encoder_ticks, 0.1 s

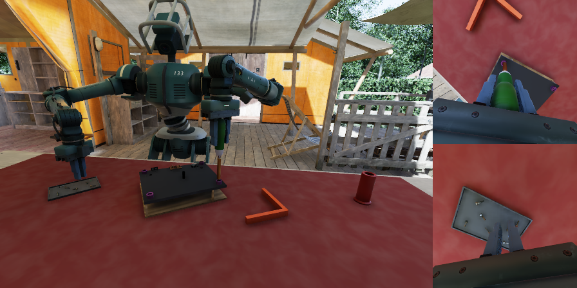R joints 72 46 -86 97 76 -83 147, 471 -216 39, 1 0 -100, -100 9 -1, 13. L joints 80 52 -67 94 85 -105 85, 489 292 201, 0 0 -100, 71 -70 1, 34. Torso joints 341. Base. Camera 1069 346 370, -95 -11 -30, -12 99 2
2871,2569,1071,3152,2918,1104,3722,13,2962,2643,1286,3116,3014,853,3017,34,341,0,0,2048

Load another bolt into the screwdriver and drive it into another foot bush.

2871,2567,1070,3150,2918,1105,3721,13,2940,2637,1305,3111,3003,844,3012,0,340,0,0,2048
